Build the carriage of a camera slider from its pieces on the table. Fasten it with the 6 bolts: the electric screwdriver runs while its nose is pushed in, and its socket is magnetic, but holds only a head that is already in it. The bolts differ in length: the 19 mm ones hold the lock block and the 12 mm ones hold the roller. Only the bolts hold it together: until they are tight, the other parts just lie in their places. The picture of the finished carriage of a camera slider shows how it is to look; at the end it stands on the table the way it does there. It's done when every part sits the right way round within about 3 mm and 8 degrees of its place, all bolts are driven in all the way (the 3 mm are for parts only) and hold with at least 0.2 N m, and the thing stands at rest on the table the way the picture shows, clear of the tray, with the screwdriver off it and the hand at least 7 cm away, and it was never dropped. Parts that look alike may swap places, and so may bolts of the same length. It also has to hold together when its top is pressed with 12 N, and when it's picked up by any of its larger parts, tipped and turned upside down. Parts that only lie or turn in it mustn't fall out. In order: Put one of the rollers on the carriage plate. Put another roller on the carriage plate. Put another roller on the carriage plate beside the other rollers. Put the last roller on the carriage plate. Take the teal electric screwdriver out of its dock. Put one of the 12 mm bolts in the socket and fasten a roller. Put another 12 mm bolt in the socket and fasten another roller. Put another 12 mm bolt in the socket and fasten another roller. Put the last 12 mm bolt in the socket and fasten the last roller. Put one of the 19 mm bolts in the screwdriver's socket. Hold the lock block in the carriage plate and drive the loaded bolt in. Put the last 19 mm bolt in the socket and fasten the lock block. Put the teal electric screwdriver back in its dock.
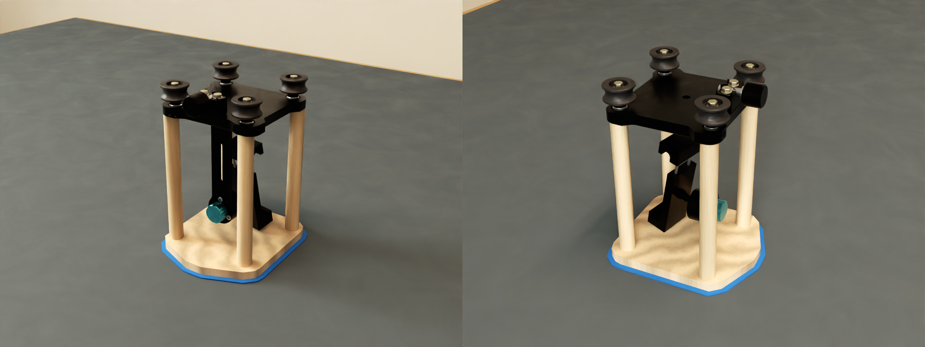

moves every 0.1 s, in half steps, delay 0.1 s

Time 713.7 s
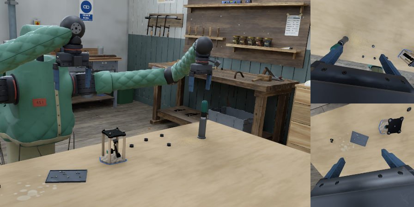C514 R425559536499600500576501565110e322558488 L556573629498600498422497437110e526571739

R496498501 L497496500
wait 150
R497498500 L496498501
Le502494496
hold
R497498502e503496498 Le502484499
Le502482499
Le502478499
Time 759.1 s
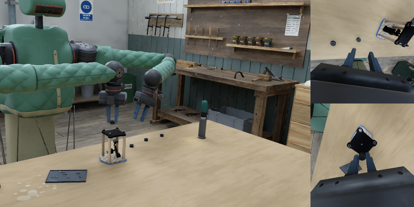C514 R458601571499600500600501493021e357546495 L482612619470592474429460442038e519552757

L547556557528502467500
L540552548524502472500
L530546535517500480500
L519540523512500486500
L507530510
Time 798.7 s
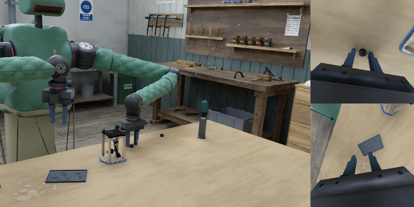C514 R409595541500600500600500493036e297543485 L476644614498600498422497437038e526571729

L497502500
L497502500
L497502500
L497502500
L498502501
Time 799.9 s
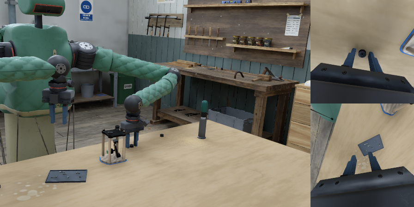C514 R409595541500600500600500493036e297543485 L476646614498600498422497437038e526571729

hold
hold
L497498500
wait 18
L497494500
L498490501
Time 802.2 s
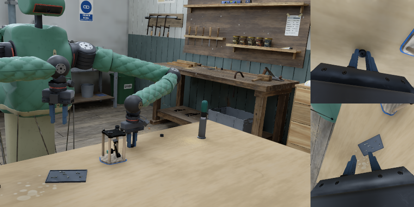C514 R409595541500600500600500493036e297543485 L476646614498600498422497437021e526571729

L498482501
L498474501
L498464497
L497454490
L497442480
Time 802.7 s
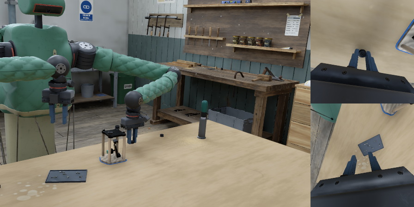C514 R409595541500600500600500493036e297543485 L476639614498600498422497437021e526570729

L497430470
L493416460
L490406453e517478435
L486406448
L486416443
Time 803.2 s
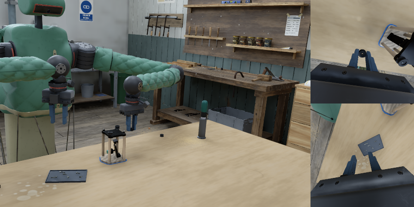C514 R409595541500600500600500493036e297543485 L475618604498600498422497437021e529565719

L485436432
L483460423
L481480417
L483494416
L485504432e495508422
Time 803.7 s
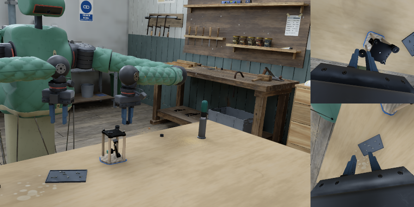C514 R409595541500600500600500493036e297543485 L471607586498600499422498437021e532563696

L488506454
L493508473
L496510491
L499506498
hold
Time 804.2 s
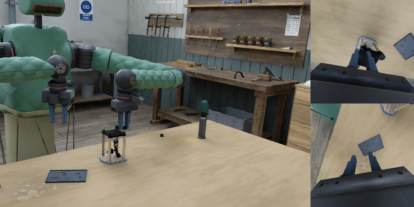C514 R409595541500600500600500493036e297543485 L469609574498600498422498437021e531565684

L498500501
hold
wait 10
L498500501
L500502500
L500504500
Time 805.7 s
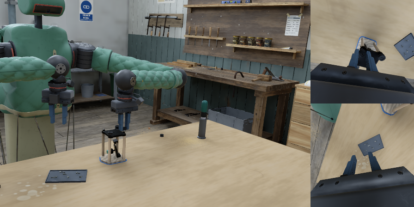C514 R409595541500600500600500493036e297543485 L469610574498600498422497437021e531565684

L500504500
L500502500
L500502500
L497502500
L497504500
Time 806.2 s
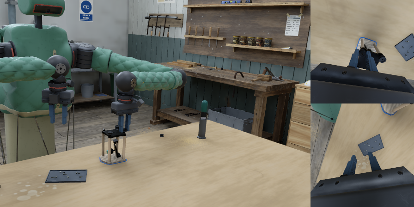C514 R409595541500600500600500493036e297543485 L470612574498600498422498437021e530566684

L498506501
L498498501
hold
hold
hold
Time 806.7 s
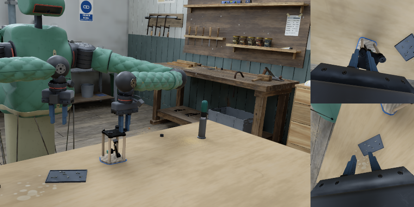C514 R409595541500600500600500493036e297543485 L469612573498600499422498437021e530566684

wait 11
L498498504
hold
hold
hold
L497498500
hold
